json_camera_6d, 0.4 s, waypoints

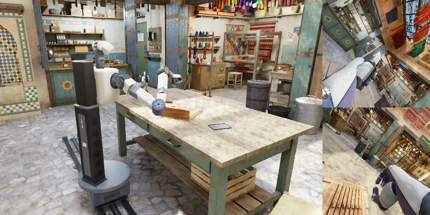R 141 -189 1885, 32 79 52, 68 -58 45, 1, tips 17 35 106, 18 59 108, 6 43 74, -10 40 66, -21 39 60. L -121 -342 2456, 82 -38 42, 56 40 -73, 0, tips 67 -94 79, 21 -44 86, 5 -35 77, -11 -31 72, -28 -43 76. Base. Camera 609, -1 -96 -28
{"right": {"position": [0.141, -0.189, 1.885], "rotation": [-0.659, -0.206, 0.723, 0.679, -0.578, 0.453], "gripper": 0.001, "thumb": [0.017, 0.035, 0.106], "index": [0.018, 0.059, 0.108], "middle": [0.006, 0.043, 0.074], "ring": [-0.010, 0.040, 0.066], "little": [-0.021, 0.039, 0.060]}, "left": {"position": [-0.121, -0.342, 2.456], "rotation": [-0.106, -0.833, -0.543, 0.558, 0.402, -0.726], "gripper": 0.000, "thumb": [0.067, -0.094, 0.079], "index": [0.021, -0.044, 0.086], "middle": [0.005, -0.035, 0.077], "ring": [-0.011, -0.031, 0.072], "little": [-0.028, -0.043, 0.076]}, "base": [0.000, 0.000, 0.000]}

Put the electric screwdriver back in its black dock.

{"right": {"position": [0.140, -0.189, 1.885], "rotation": [-0.659, -0.207, 0.723, 0.679, -0.578, 0.453], "gripper": 0.001, "thumb": [0.017, 0.035, 0.106], "index": [0.018, 0.059, 0.107], "middle": [0.006, 0.043, 0.074], "ring": [-0.010, 0.040, 0.066], "little": [-0.021, 0.039, 0.060]}, "left": {"position": [-0.119, -0.301, 2.467], "rotation": [-0.098, -0.839, -0.536, 0.557, 0.400, -0.728], "gripper": 0.000, "thumb": [0.064, -0.095, 0.080], "index": [0.021, -0.043, 0.082], "middle": [0.005, -0.036, 0.071], "ring": [-0.011, -0.033, 0.067], "little": [-0.028, -0.042, 0.075]}, "base": [0.000, 0.000, 0.000]}
